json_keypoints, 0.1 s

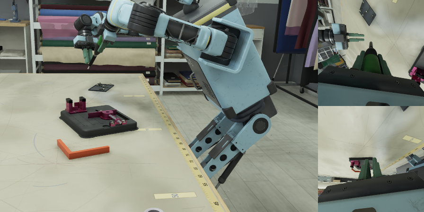R 567 -220 173, -13 56 -82, -88 -44 -17, 11. L 517 -83 265, 34 -58 -74, -7 77 -63, 36. Base. Camera 567 1636 488, -18 -94 -28, -98 18 4
{"right": {"points": [582.6, -287.1, 271.6, 580.9, -213.6, 175.4, 554.0, -227.2, 170.4]}, "left": {"points": [476.8, -13.4, 353.8, 515.6, -61.0, 247.0, 519.3, -104.3, 282.3]}, "base": [0.0, 0.0, 0.000]}

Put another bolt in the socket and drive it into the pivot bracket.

{"right": {"points": [564.7, -301.1, 262.1, 565.5, -237.0, 159.5, 541.0, -254.3, 153.1]}, "left": {"points": [494.8, 10.7, 371.1, 529.9, -43.2, 269.3, 532.4, -59.5, 280.8]}, "base": [0.0, 0.2, 0.000]}
